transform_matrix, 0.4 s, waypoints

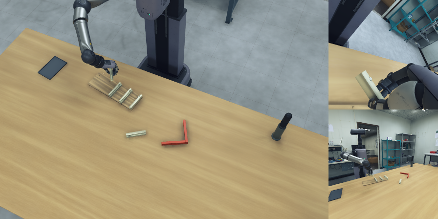R 481 -23 73, 0 0 -100, -72 70 0, 10, tips 13 26 105, 18 50 106, 4 48 105, -10 46 102. Base. Camera 1379 789 1552, -47 -25 -85, -46 89 -1
matrix: -0.698 -0.716 0.002 0.481 -0.716 0.698 -0.002 -0.023 0.000 -0.002 -1.000 0.073; gripper: 0.010; thumb: 0.013 0.026 0.105; index: 0.018 0.050 0.106; middle: 0.004 0.048 0.105; ring: -0.010 0.046 0.102
base: 0.000 0.000 0.000

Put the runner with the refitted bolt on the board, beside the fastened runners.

matrix: -0.909 -0.416 0.002 0.508 -0.416 0.909 -0.004 -0.033 0.000 -0.004 -1.000 0.065; gripper: 0.000; thumb: 0.013 0.040 0.101; index: 0.017 0.042 0.104; middle: 0.003 0.047 0.104; ring: -0.010 0.043 0.101
